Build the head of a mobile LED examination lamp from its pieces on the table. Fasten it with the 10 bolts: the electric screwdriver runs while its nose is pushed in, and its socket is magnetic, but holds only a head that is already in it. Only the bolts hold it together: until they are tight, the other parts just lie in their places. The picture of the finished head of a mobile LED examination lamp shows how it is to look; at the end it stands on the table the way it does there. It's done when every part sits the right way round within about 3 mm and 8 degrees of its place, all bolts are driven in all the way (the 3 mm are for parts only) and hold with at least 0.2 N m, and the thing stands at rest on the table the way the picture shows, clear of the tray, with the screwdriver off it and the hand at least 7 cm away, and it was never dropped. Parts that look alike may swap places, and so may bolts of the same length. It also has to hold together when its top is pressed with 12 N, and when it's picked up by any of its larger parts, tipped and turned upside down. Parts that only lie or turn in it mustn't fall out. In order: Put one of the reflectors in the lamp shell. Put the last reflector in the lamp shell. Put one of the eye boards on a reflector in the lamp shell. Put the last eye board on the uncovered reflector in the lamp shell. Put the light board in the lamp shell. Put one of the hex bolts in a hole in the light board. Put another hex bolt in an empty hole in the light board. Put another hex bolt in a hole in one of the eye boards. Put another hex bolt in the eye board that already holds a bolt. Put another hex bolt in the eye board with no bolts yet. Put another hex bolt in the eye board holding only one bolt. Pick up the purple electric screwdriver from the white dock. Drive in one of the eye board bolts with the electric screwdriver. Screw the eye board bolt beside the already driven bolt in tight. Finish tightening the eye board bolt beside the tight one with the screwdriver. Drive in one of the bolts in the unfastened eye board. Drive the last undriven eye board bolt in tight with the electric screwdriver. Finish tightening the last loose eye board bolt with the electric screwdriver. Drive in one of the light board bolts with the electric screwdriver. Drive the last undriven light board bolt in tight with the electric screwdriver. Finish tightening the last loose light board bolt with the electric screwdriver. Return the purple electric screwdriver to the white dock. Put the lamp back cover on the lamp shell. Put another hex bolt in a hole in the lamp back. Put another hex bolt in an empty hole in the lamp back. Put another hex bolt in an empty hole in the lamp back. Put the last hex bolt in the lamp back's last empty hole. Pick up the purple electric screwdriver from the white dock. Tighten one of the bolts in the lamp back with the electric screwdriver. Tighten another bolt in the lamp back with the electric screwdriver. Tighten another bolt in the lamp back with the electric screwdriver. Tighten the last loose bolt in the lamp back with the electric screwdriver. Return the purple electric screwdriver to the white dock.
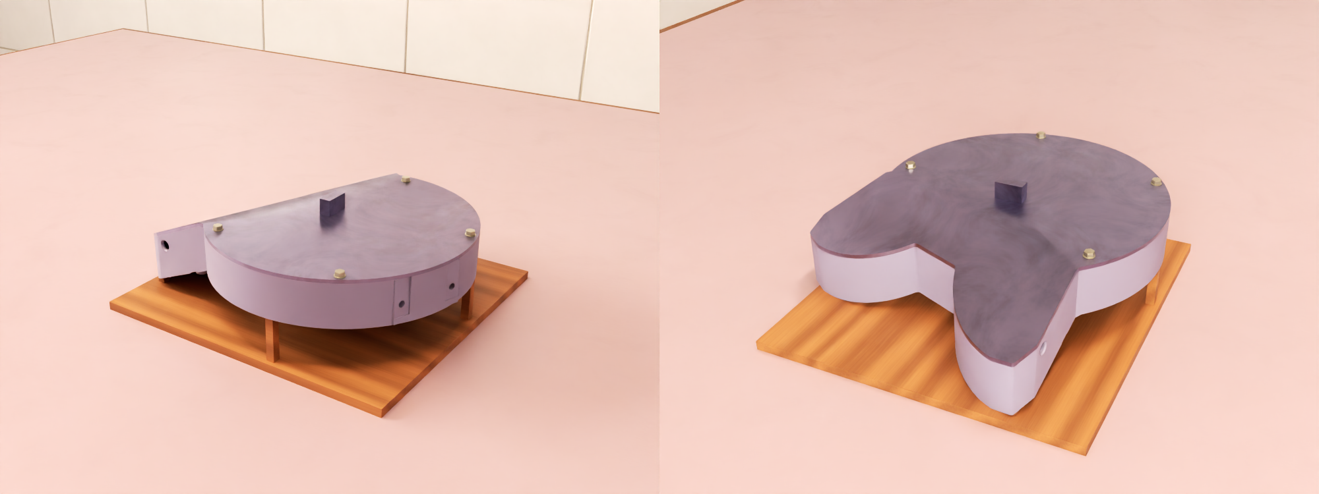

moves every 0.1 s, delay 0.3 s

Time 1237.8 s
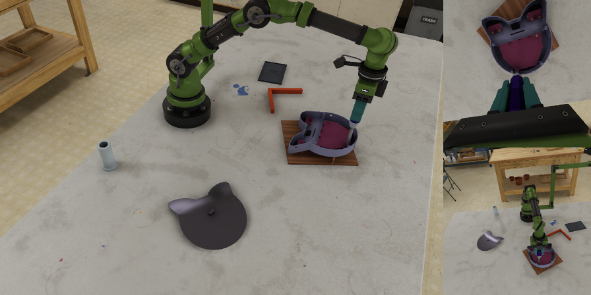C545 R602663448501600500546500589027e529599478

hold
hold
hold
hold
hold
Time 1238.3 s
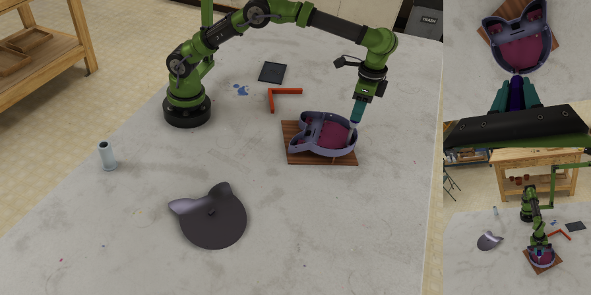C545 R602663448501600500546500589027e529599478

hold
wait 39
R500501501500500500500
R502501504496500502500
R504502509492500505500
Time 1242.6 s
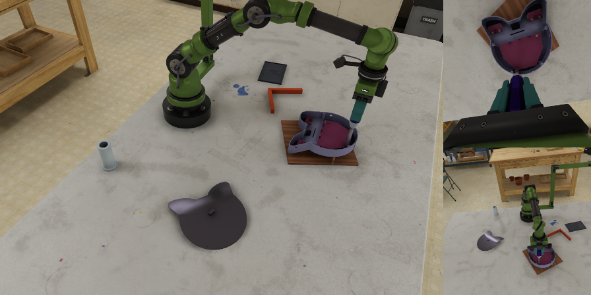C545 R602663448501600500546500589027e529599478

R506502512489500506500
R506503513488500507500
R507503513487500508500
R507504512487500508500
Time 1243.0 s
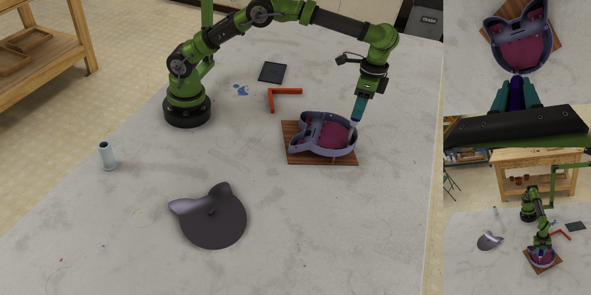C545 R603663451496599491546510588027e531600481

R507504512488501508500
R506505511489501507500
R503502507493500504500
R501498503
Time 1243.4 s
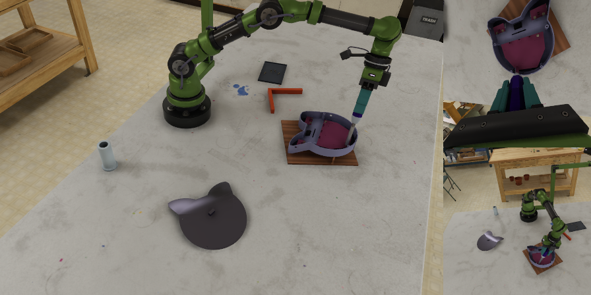C545 R606664456485594471543533584027e538606490

R501493502
R503488504
R503482508
R503477510
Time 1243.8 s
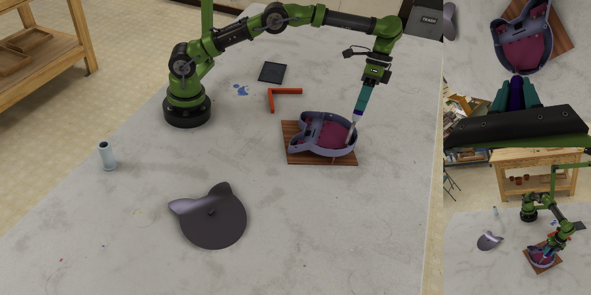C545 R608664459480591463542542580027e543612495

R499475514503498498500
R493476515507497496500
R486480514511496495500
R480487513513494494500
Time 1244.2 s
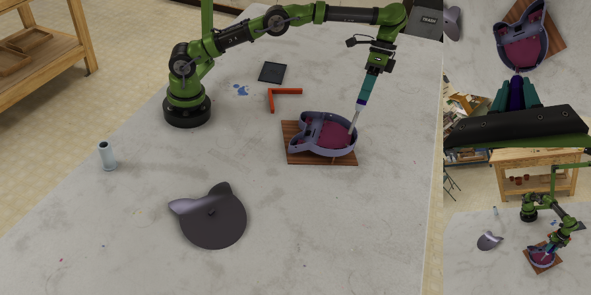C545 R609656463480591463542542581027e544614496

R478490512514494493500
R478491511514495494500
R479495511514495495500
R481501510513495495500
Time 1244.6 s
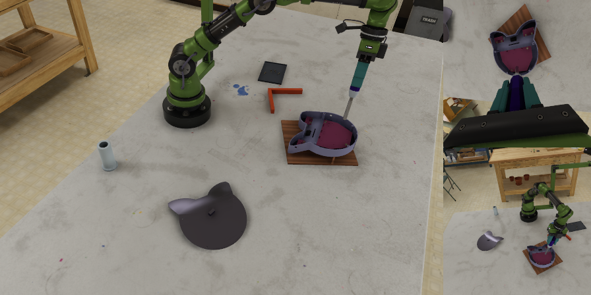C545 R602649469491597478538523590027e533598495

R487510507509496496500
R494518503
R498520501
R500517501
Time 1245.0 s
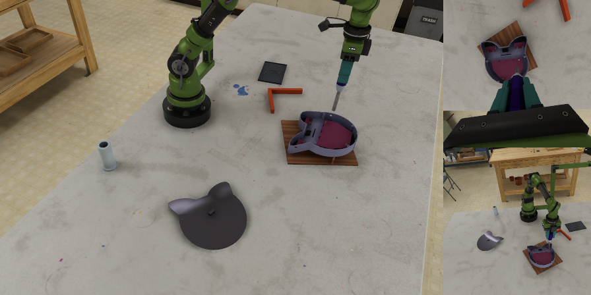C545 R594648473500600496533504594027e519586492

R500509501
hold
R500499500501500500500
hold
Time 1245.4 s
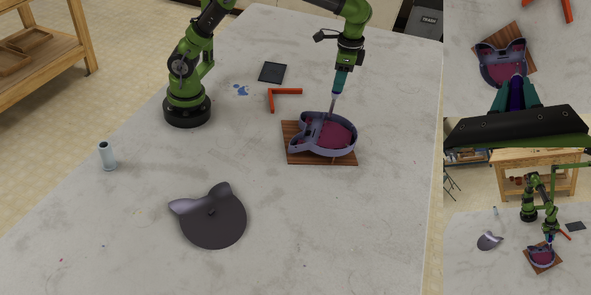C545 R593656474501600499531501595027e517585492

R500499500500500500500
hold
hold
hold
hold
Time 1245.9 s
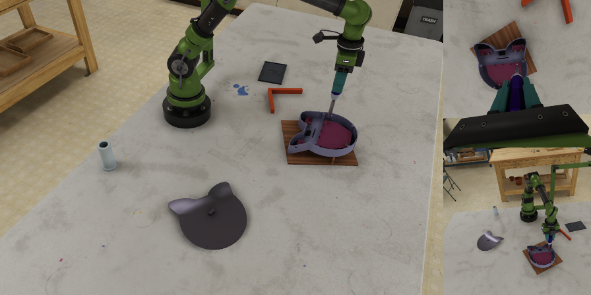C545 R593657474501600500531500595027e517585491

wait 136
R503500502499500503500
R507501505497500507500
R510503507496500510500
R511504506496500511500
R510505506496500510500
R508506505496500508500
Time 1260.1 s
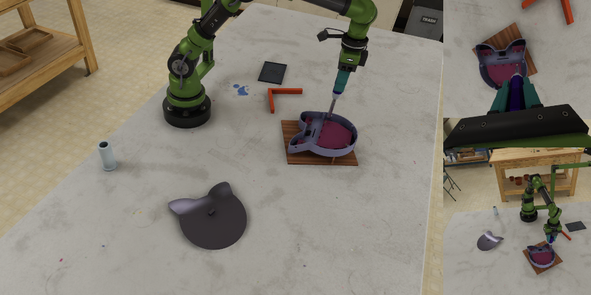C545 R595657476494600497531505595027e521588492

R505507502497500505500
R501508501
R499505500
hold
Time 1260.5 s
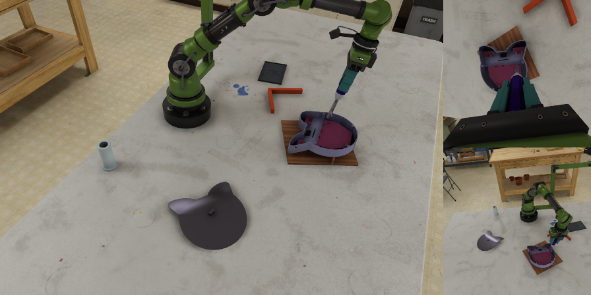C545 R599660478480598491530515594027e533598494

hold
R500499500500500501500
hold
R500500500
hold
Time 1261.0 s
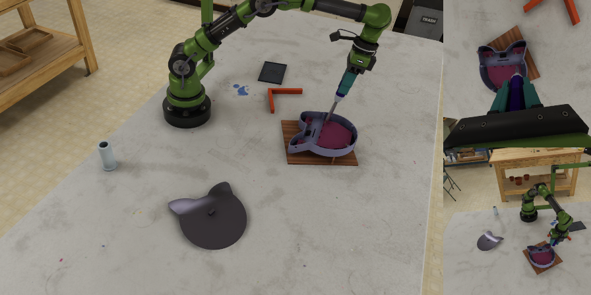C545 R598661478479597491530515594027e534599495

hold
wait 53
R500501500
R499502500
R499502500
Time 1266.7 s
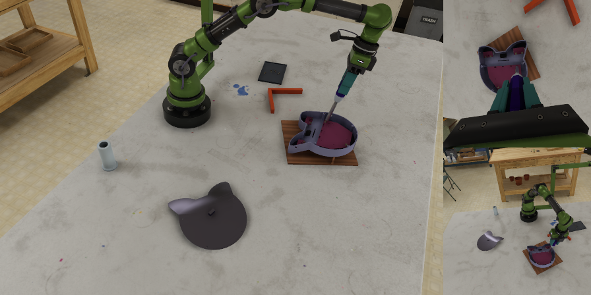C545 R598662478479597491529516594027e534599495

R496500498501500498500
R491498496503500492500
R486497494505500487500
R484498494506500486500
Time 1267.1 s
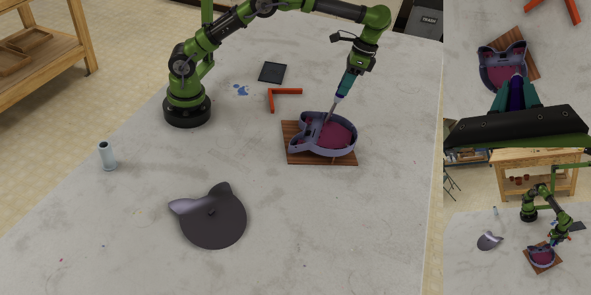C545 R598662478479597491529515594027e534599495

R487499495506500488500
R493500497503500494500
hold
hold
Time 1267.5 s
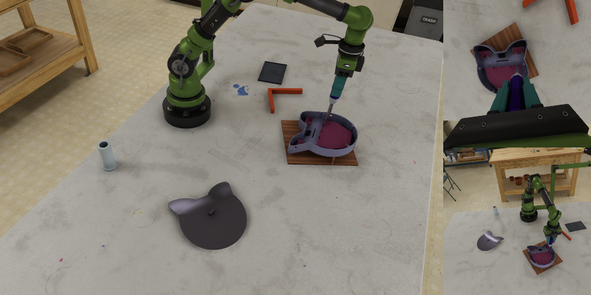C545 R593662476495600497531504595027e521588492

hold
hold
hold
hold
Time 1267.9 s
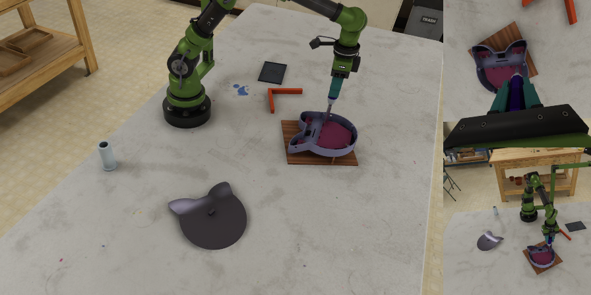C545 R591661475501600500531500595027e517585491

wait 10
R500501500
R500502500
R499502500
hold
R498502499
hold
hold
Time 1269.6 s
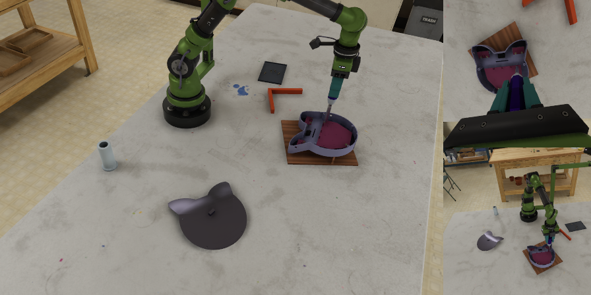C545 R591662475501600499531500595027e517585491

R499502499
R498502499
hold
hold
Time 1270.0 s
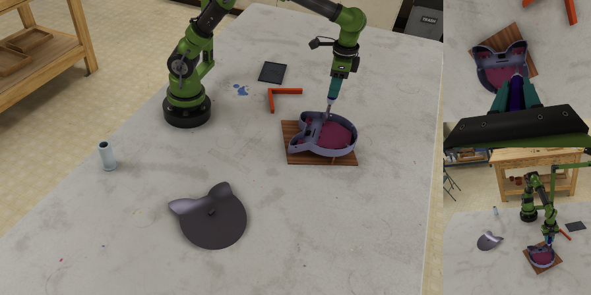C545 R591662475501600500531500595027e517585491

hold
R501501501
R502501501
hold
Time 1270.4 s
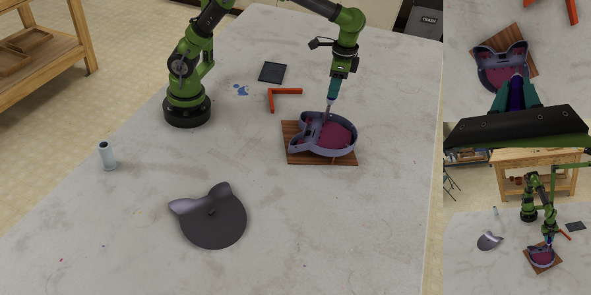C545 R590662474501600499531500595027e516585491

hold
hold
hold
hold
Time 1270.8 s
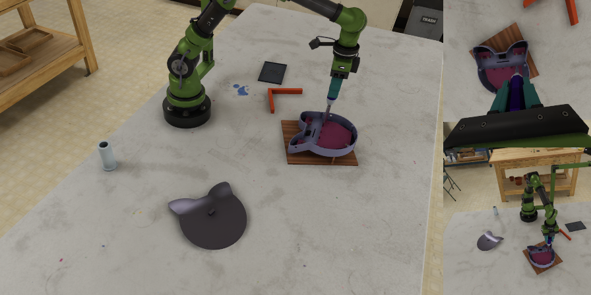C545 R591662474500600499531501595027e517585491

hold
hold
hold
hold
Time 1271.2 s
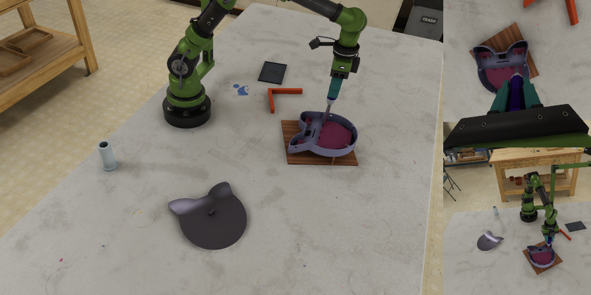C545 R591662474500600499531501595027e517585491

hold
hold
hold
hold
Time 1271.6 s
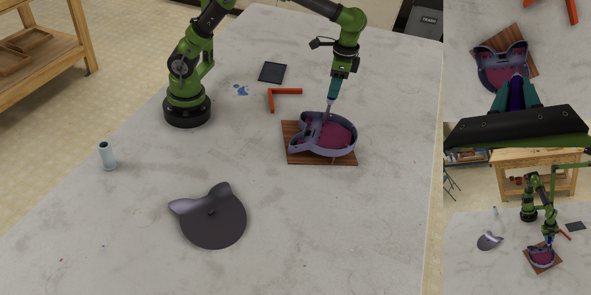C545 R591662474500600499531501595027e517585491

hold
hold
hold
hold
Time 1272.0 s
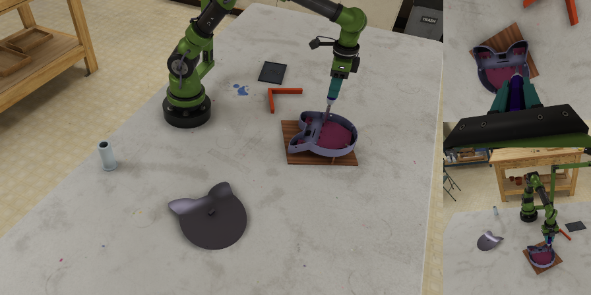C545 R591662474500600499531501595027e517585491

hold
R501503500
hold
R500503501
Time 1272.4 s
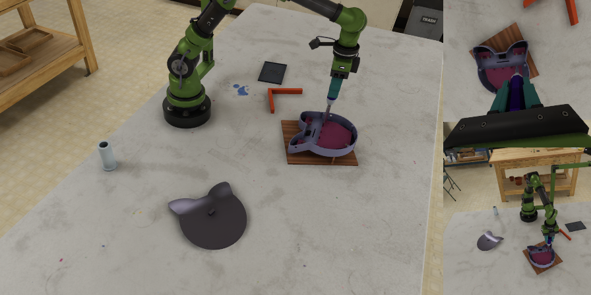C545 R591662474500600499531501595027e517585491

R500503501
hold
hold
hold
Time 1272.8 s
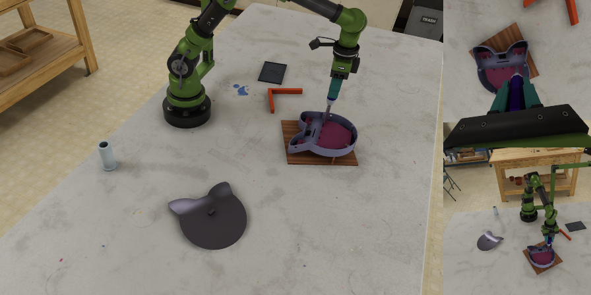C545 R591662474500600499531501595027e517585491

hold
R501501500
R501500500
hold
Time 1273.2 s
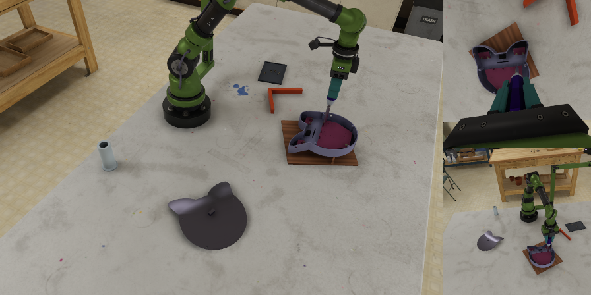C545 R590662475500600499531501595027e517585491

hold
R501501501
hold
hold
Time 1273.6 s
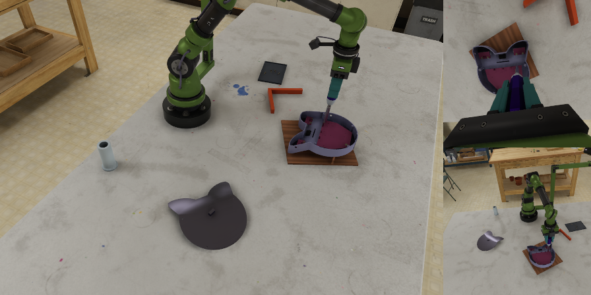C545 R591662474500600499531501595027e517585491

hold
hold
hold
hold
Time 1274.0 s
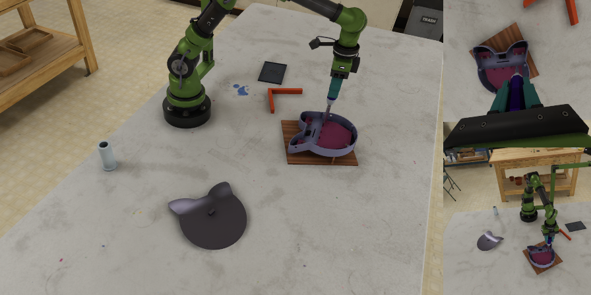C545 R591662474500600499531501595027e517585491

hold
hold
hold
hold
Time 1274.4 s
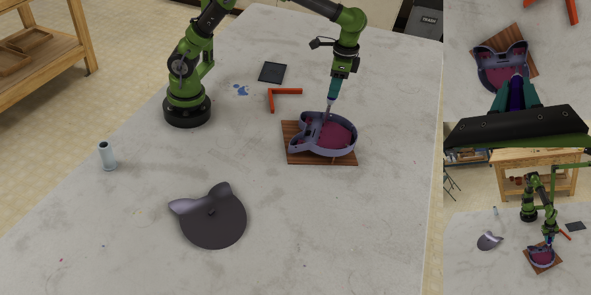C545 R591662474500600499531501595027e517585491

hold
hold
hold
hold
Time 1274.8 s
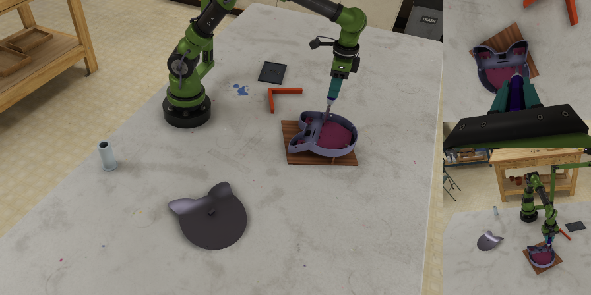C545 R591662474500600499531501595027e517585491

hold
hold
R501502500
R501504501
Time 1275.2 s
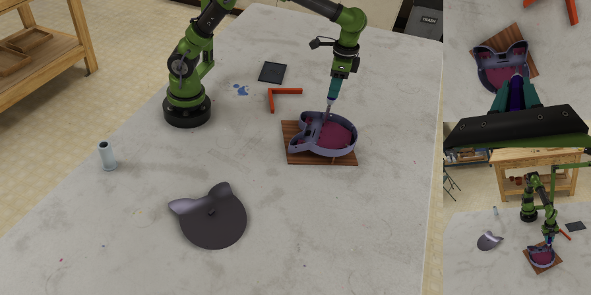C545 R591662474500600499531501595027e517585491

R500504501
R499504500501500498500
R494504498503500493500
R490503497505500489500
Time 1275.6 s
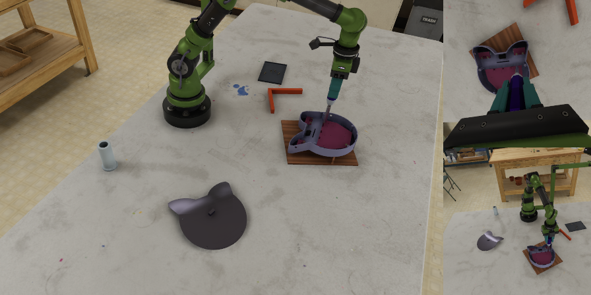C545 R591662474500600499531501595027e517585491

R493503498504500492500
R499503499
R505503497504500503500
R509503495507499507500
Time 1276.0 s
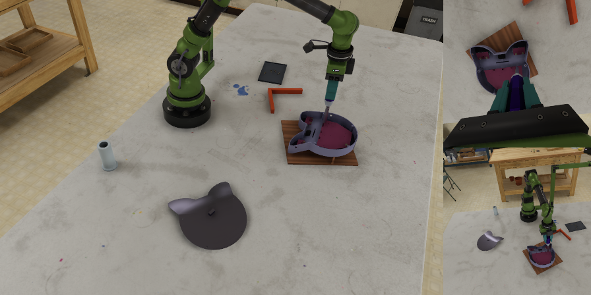C545 R588663473509600503531495595027e511582491

R511503497504499510500
R513503502500500510500
R511503507495500509500
R509503511491499506500
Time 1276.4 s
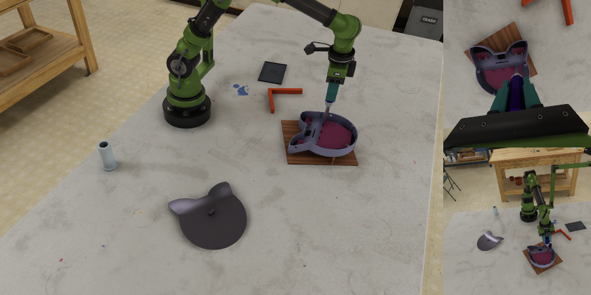C545 R589662472505599509531490595027e515584488

R504503512490499501500
R498503512490499496500
R494502510492499491500
R491502506496500489500
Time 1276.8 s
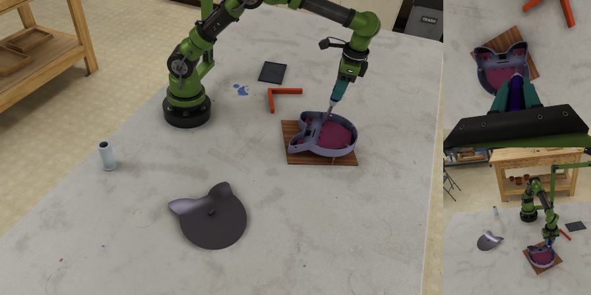C545 R594662474490599502531502595027e525591490

R489502501501500488500
R490502497505499489500
R499502494508500498500
R507502493509500506500
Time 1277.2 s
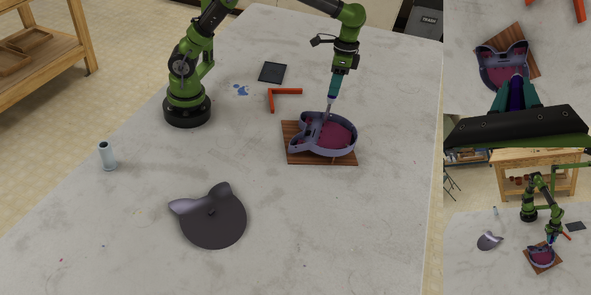C545 R591663477499599488531511594027e518585495

R507501496506500506500
R503500499
hold
R500501501
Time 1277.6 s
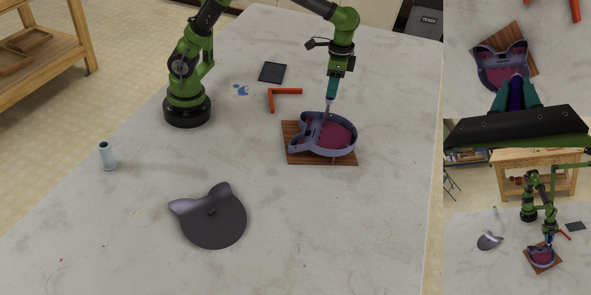C545 R590662475503600498532501595027e515584492

hold
hold
hold
hold
